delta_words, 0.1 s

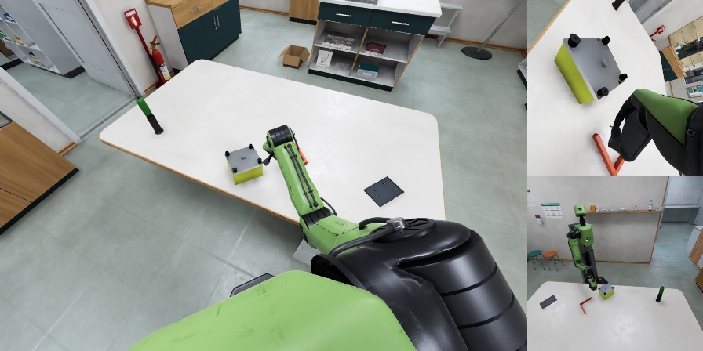R 60 631 512, 42 91 6, -59 22 78, 0, tips 18 41 105, 19 54 107, 6 44 69, -10 41 61. Base. Head -22 56. Camera 1505, 0 83 56, 100 0 0

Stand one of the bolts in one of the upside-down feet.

R left 19 up 1 away 4 tipaway 5 ccw 7t500501500i500499499m500500499r500500499 B500500500 E500499
